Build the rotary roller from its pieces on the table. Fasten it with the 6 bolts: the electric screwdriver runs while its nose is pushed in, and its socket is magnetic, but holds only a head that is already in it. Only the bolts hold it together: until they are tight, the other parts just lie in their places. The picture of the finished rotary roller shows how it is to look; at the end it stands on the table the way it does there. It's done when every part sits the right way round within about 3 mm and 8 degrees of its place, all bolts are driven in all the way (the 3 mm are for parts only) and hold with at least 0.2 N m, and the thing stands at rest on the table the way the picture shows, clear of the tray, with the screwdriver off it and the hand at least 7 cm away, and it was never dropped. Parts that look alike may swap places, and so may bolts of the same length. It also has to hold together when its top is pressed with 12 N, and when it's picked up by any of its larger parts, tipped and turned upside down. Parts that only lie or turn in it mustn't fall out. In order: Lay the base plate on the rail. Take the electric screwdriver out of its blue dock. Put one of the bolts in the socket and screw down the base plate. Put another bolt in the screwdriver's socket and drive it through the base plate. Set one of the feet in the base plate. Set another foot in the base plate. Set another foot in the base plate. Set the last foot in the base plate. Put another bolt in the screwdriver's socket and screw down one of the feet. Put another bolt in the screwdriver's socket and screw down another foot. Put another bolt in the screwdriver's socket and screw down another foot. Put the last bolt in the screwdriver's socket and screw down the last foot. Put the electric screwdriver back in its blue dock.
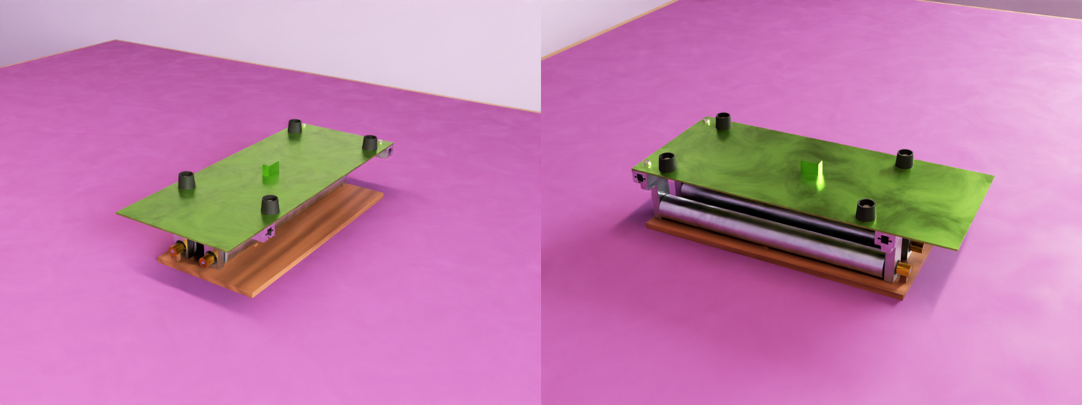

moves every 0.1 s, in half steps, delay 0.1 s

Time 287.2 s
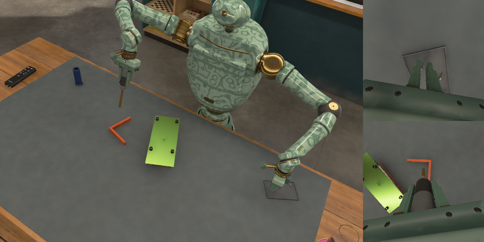C545 R459722526485595474416501554033e449668611 L632787436500600498549502587012e681704483

L504502501500508500506
L506506499498512500500
L507506497498514500500
L506508499500512500500
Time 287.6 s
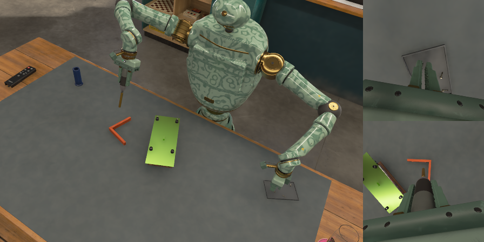C545 R459722526485595474416501554033e449668611 L633787436500600498553502585008e682704484

L504508501
L502508500500502500500
L500508500
L500508500
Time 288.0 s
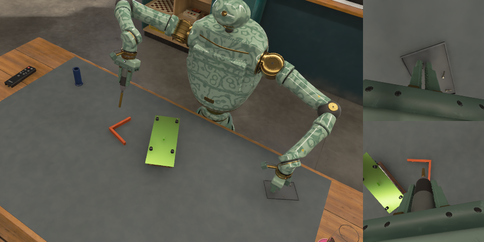C545 R459722526485595474416501554033e449668611 L633789435500600498558502582008e681704483

L500508502
L500508502
L502508500
L502506500
